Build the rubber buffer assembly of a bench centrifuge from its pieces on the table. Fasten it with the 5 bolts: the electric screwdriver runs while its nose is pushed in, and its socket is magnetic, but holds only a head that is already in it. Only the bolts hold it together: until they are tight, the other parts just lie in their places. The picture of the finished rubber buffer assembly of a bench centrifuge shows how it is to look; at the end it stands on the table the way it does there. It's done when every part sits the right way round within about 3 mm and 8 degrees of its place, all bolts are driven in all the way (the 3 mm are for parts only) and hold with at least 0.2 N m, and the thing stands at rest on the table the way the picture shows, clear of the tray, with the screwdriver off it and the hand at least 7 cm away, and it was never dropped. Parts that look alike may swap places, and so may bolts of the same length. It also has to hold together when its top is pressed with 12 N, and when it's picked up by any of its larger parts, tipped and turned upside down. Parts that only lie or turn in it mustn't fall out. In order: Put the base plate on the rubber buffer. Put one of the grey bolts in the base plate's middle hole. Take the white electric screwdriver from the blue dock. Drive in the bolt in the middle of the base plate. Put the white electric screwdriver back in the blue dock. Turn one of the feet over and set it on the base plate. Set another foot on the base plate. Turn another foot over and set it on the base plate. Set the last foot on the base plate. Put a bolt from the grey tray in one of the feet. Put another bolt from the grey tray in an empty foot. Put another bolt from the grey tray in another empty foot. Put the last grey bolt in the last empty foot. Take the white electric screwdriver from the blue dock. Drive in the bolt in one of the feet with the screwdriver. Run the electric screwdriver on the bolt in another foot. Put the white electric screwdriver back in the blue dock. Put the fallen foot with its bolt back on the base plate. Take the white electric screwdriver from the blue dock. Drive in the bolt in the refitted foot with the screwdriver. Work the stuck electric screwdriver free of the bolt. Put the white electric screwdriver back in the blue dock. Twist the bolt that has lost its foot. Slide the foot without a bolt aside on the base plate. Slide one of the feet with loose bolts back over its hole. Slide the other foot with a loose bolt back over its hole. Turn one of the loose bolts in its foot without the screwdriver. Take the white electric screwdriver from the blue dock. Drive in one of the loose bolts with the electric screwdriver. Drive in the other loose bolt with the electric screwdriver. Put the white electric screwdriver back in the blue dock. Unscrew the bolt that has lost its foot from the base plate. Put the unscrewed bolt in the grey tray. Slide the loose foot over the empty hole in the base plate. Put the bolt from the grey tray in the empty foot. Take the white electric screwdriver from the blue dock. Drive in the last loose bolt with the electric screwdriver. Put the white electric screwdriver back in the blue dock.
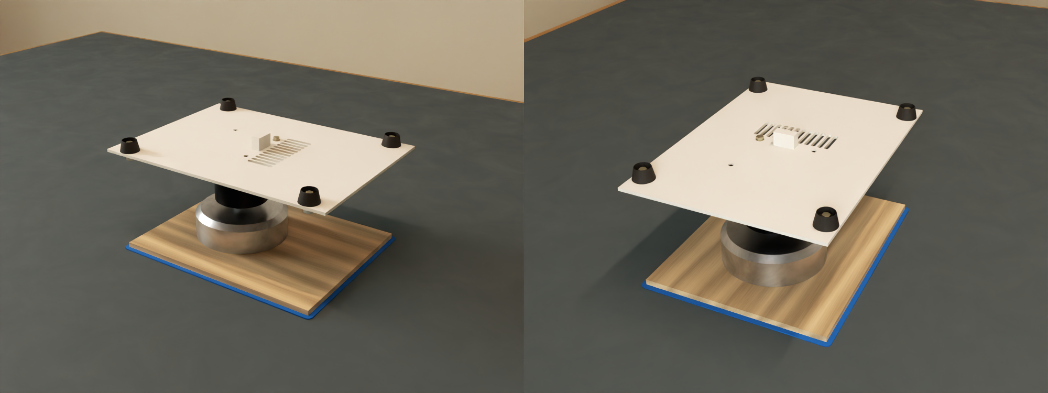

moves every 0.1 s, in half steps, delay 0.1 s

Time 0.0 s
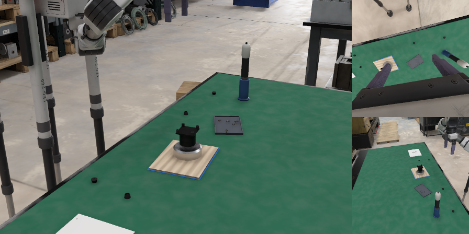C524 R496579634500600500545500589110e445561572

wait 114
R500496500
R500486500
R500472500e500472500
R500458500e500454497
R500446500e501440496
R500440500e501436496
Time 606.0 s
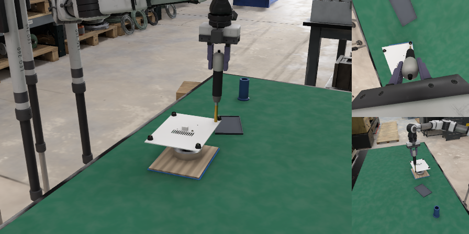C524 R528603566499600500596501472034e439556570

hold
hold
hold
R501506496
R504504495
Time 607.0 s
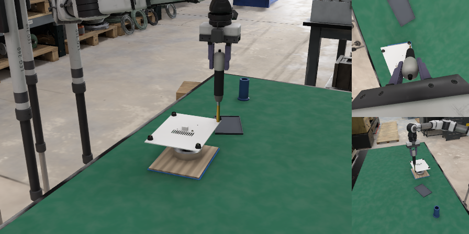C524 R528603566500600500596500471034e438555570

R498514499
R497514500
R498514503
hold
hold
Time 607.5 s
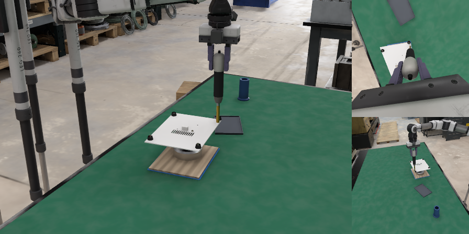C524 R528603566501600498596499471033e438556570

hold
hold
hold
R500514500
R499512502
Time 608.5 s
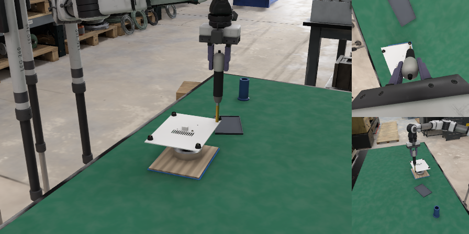C524 R528603566500600499596500471034e438556570

hold
hold
hold
hold
R502512497500502500490
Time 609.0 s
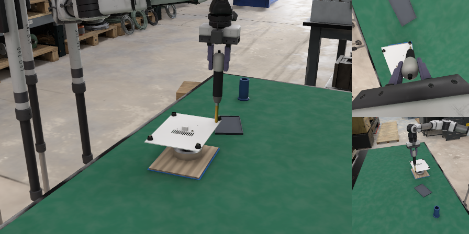C524 R528603566498600500596502472034e439556571

R502512497500502497490
R504512498500502497490
hold
R501510498
R502508497
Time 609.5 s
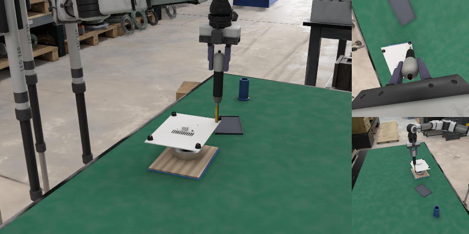C524 R528604566498600500596502471034e439556571

R504504495500500497500
R502502494
R502500494
hold
hold
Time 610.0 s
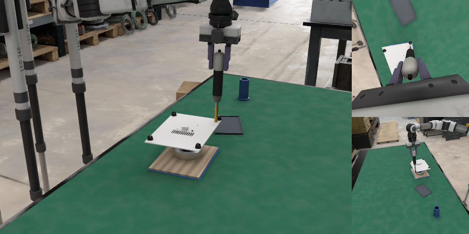C524 R528603565499600500596501471034e439555570

R501508498
R501510498
R501514498
R500514497
hold
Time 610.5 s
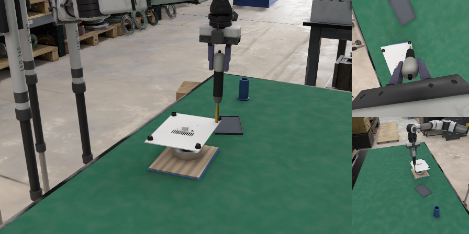C524 R528604565499600500596501471033e439556570

hold
hold
hold
hold
hold
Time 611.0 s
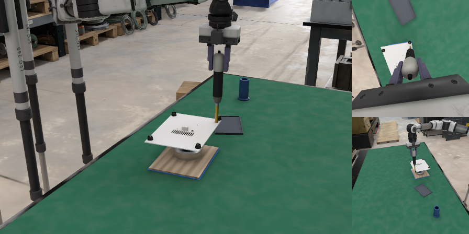C524 R527604565498600500596502471034e439556571

hold
hold
hold
hold
hold
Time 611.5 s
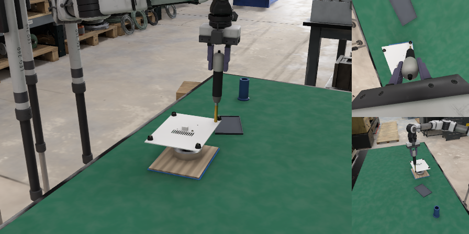C524 R528604565499600500596501471034e439556570

hold
hold
hold
hold
hold
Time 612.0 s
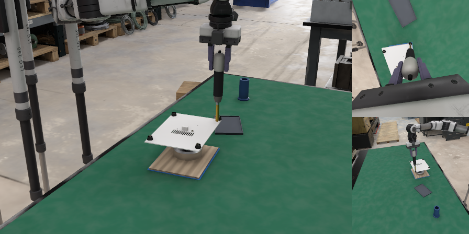C524 R528604565500600501596500471034e438556570

hold
hold
hold
hold
R499512502
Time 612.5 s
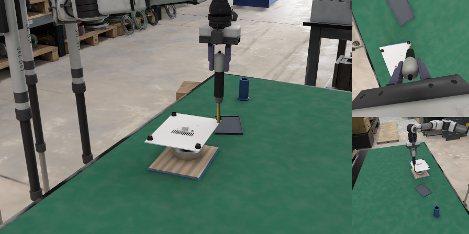C524 R528604565501600499596499471034e438556570

R499508502
R497504500
R499500502
R504500501
R504502498
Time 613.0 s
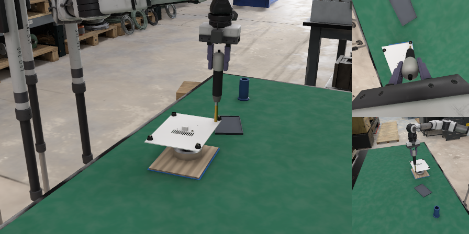C524 R528603565498600500596502471034e439555571

hold
R500506497
R500512497
R501516498
R501516498
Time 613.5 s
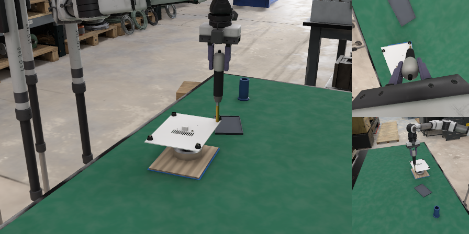C524 R528603565500600500596500471034e438556570

hold
hold
R500512503
hold
hold
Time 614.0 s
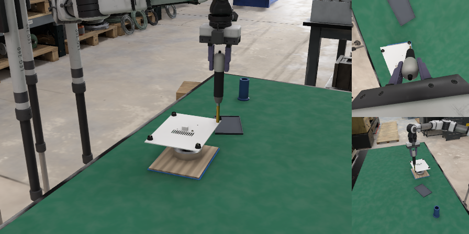C524 R528604565500600500596500471034e438556570

hold
hold
hold
R501512498
hold
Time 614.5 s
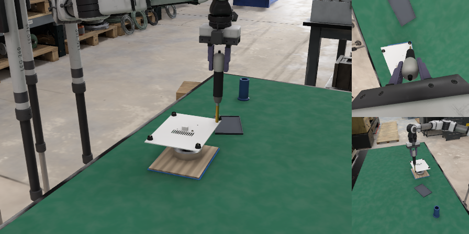C524 R528604565500600500596500471034e438556570

hold
hold
hold
hold
hold
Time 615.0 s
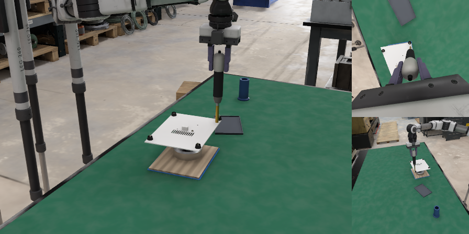C524 R528604565499600500596500471034e439556570

hold
hold
hold
hold
hold
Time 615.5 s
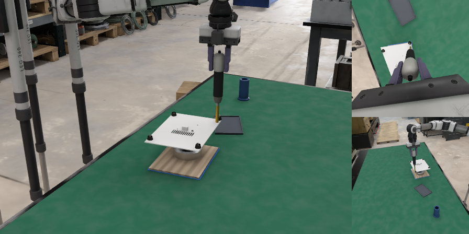C524 R528604565499600500596501471034e438556570

hold
hold
R500504500
R500502500
R504500501
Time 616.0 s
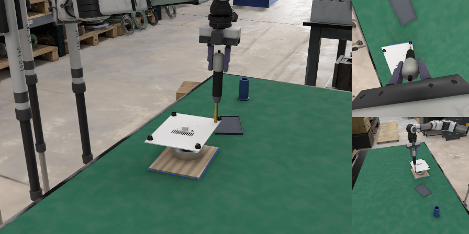C524 R528604566498600500596502471034e439556571

R502498501
hold
R500502500
R502506501
R502510501
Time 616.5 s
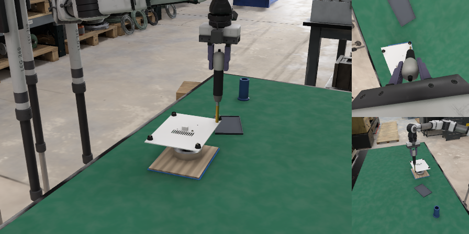C524 R528603566500600500596500471034e438556570

R502512501
R500512500
R500512500
R500510500
hold
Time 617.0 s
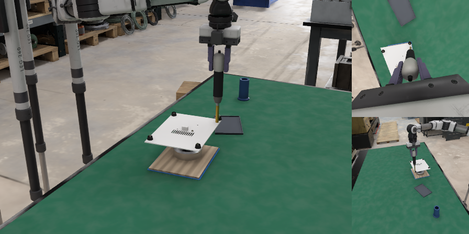C524 R528604566500600500596500471034e438556570

hold
hold
hold
hold
hold
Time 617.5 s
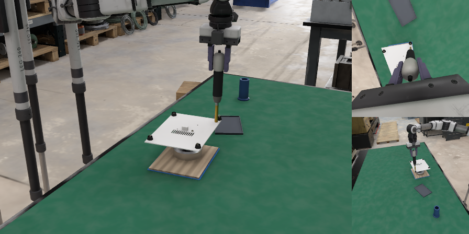C524 R528604566499600500596501471034e439556570

hold
hold
hold
hold
R501510498500500500466
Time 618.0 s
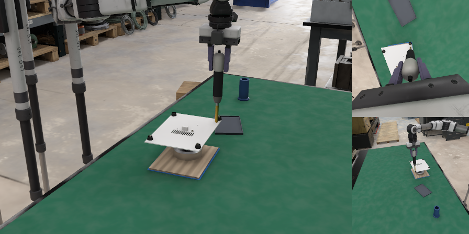C524 R528604566499600500596501471034e438556570

R501508498
R503508500
hold
hold
hold
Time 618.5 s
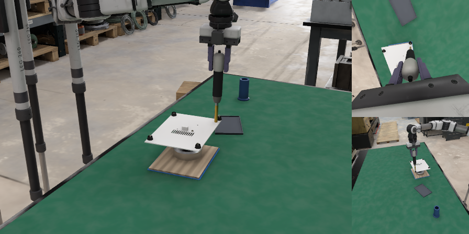C524 R528604566499600500596501472034e439556570

hold
hold
hold
hold
R502508497498502496500
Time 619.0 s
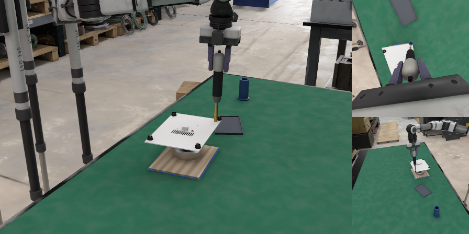C524 R528604566498600501596502472034e439556571

hold
hold
hold
R500508493
R498502499
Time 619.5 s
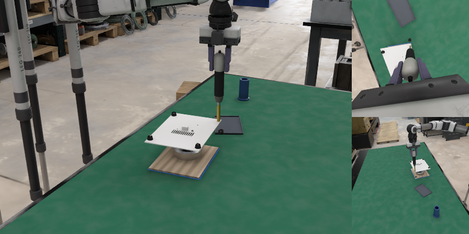C524 R529604566502600500596498471034e438556570

R497496500
R498482499
R498466493
R498448493
R496440492
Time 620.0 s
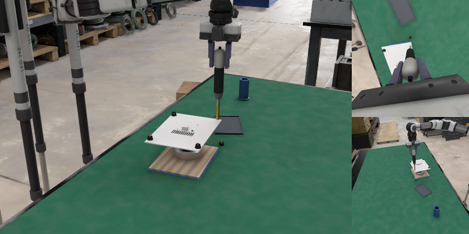C524 R528598565499600501596501471034e439553571

R495446494
R495460494
R496478495
hold
hold
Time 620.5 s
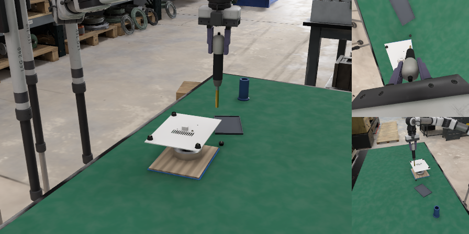C524 R527590563500600500596501471034e439549572

hold
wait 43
R502504501
R502514504
R502528507
R501538508
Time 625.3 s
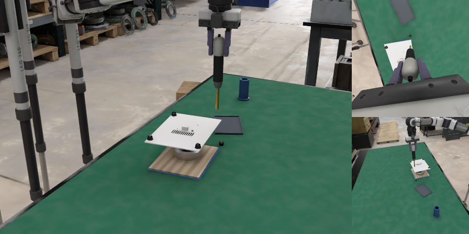C524 R528593564500600500596501471034e439551572

R502534507
R502522504
R503508502
R502502501
hold
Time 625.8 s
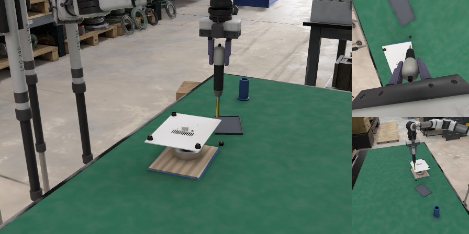C524 R528599565500600500596501471034e439553571

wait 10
R499500502
R499502502
R499502502
R499502502
hold
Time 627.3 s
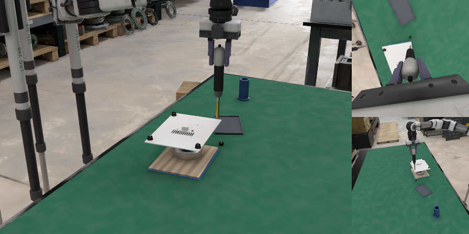C524 R528600565500600500596501471034e438554571

R500502500
R498500499
R499500502
R499498502
R500500500
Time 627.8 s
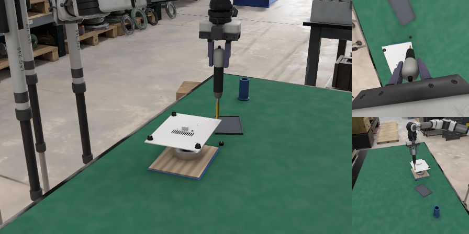C524 R528601565500600500596501471034e438554571

hold
R498502499
R500502500
R500504500
hold
